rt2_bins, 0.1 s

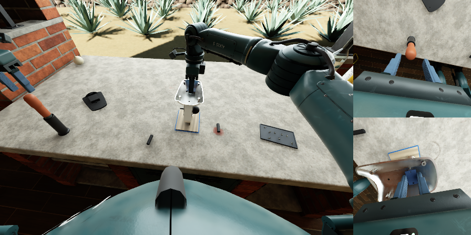R 604 -82 179, -1 0 -100, 98 -19 -1, 25. L 518 527 252, 0 -1 -100, -15 -99 1, 56. Base. Camera 109 -2 520, 68 -2 -73, -3 -100 0

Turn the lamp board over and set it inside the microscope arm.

0 128 128 127 128 128 128 211 128 128 128 128 128 128 126 128 128 128
